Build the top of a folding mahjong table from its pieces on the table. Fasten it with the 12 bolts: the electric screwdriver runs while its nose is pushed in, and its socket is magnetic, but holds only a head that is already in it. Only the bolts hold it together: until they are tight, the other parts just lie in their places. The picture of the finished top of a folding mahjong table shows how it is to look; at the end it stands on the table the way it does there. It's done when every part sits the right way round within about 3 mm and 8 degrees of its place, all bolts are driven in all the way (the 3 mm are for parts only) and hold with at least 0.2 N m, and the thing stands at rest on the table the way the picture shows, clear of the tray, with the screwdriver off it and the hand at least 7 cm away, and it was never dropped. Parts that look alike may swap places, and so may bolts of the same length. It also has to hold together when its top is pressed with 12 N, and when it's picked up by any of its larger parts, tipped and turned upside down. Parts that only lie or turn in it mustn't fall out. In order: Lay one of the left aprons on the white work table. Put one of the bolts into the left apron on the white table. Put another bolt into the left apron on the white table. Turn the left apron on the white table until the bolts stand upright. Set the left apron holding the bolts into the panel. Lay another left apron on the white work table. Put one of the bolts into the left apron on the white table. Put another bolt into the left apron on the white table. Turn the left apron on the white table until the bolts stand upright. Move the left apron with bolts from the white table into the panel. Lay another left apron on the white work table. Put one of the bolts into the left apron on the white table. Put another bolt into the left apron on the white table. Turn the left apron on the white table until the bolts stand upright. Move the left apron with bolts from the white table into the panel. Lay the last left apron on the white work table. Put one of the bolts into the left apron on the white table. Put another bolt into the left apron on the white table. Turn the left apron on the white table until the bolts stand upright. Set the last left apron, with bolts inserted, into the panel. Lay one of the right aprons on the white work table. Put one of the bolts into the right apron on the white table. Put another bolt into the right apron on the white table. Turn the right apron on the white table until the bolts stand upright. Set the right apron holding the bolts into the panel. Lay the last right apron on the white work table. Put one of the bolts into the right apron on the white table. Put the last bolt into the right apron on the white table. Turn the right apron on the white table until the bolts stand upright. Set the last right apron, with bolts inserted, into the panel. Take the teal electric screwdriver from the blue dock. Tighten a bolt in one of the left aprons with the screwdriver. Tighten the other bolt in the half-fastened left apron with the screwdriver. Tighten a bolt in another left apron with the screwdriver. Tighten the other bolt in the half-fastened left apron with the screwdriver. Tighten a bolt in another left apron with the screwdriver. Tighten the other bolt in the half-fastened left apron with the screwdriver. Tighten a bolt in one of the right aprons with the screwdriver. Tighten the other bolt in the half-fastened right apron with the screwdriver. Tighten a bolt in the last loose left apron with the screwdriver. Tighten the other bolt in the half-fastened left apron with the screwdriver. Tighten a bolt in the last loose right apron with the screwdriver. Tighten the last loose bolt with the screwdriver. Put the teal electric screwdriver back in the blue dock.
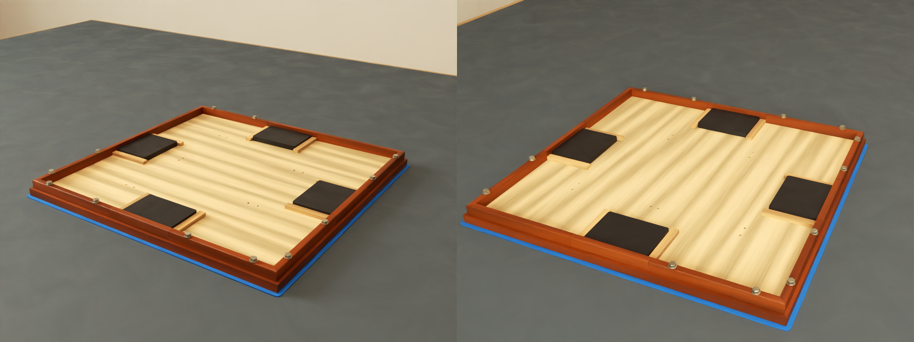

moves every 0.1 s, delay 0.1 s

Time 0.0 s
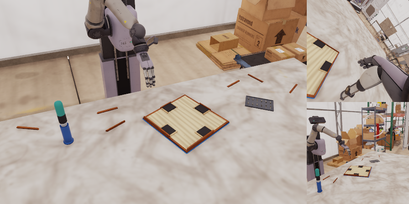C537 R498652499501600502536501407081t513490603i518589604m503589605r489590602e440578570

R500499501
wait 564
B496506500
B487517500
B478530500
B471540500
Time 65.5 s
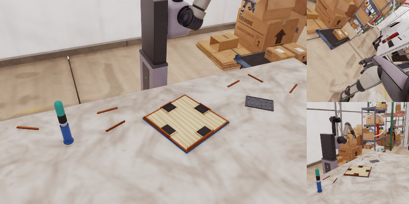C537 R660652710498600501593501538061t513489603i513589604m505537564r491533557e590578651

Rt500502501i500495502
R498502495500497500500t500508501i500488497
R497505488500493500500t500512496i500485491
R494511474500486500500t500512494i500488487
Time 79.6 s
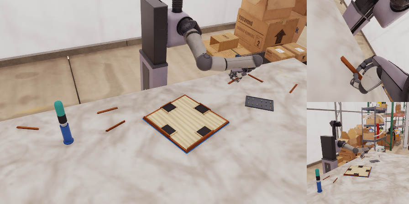C537 R624717596499600500437499578000t515530590i515549591m505537553r491536547e569668565

B543498498
B553498498
B559497498
R500499500 B561498498
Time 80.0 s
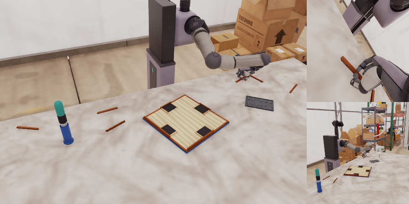C537 R639717601499600500437499578000t515530590i515549591m505537553r491536547e584668570

B558498498
B551498498
B540498499
B526499499
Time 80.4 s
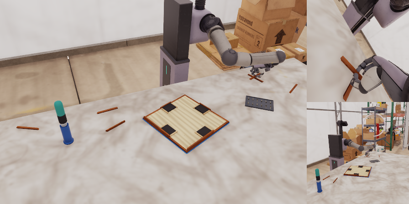C537 R664717610499600500438499578000t515530590i515549591m505537553r491536547e610668579

hold
hold
hold
hold
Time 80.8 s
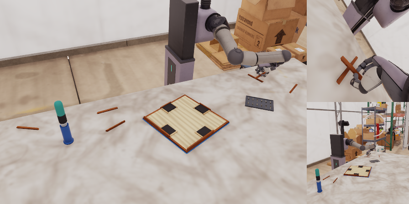C537 R667717611499600500438499578000t515530590i515549591m505537553r491536547e612668580

hold
hold
hold
hold
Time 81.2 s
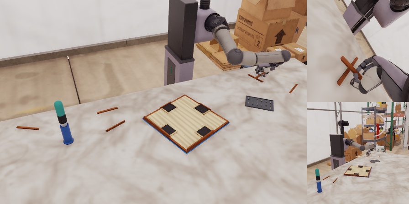C537 R667717611499600500438499578000t515530590i515549591m505537553r491536547e612668580

hold
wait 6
R501499502
R506499504500503500500
R514499509500506500500
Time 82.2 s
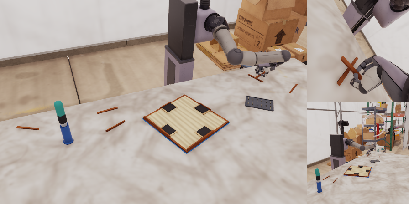C537 R668717611499600500439499579000t515530590i515549591m505537553r491536547e612667580

R526499515500510500500
R536499521500514500500t500506497
R544499525500517500500
R547499527500518500500
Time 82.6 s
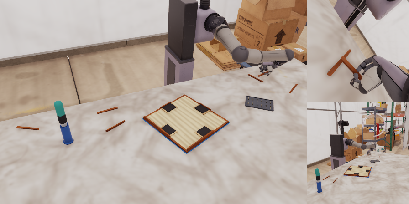C537 R676717616499600501448499586000t515530590i515549591m505537553r491536547e618664581

R548499527500519499500
R547499527500519499500
R546499527500519499500
R546499528500519499500
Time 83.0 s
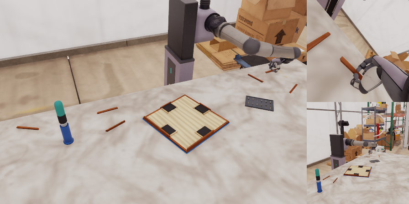C537 R693717626498600501469499595000t514531590i515549591m505537553r491536547e632655585

R546500528500520499500
R546500528500519499500
R545501528500519499500
R541503525500517499500
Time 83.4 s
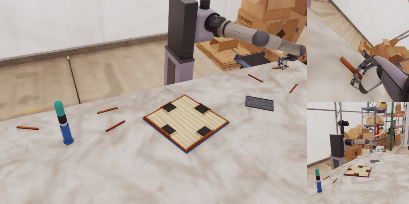C537 R711717636498600501494499600000t514531590i515549591m505537553r491536547e648646597

R529507519500512499500
R517510511500507499500
R506511504
R501509501
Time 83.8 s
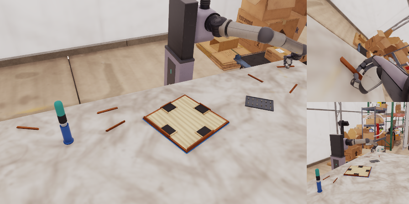C537 R718720641499600501505500600000t514531590i515549591m505537553r491536547e653646602

R500505500
R499502501
R499500501
R499500501t501504498i501496498
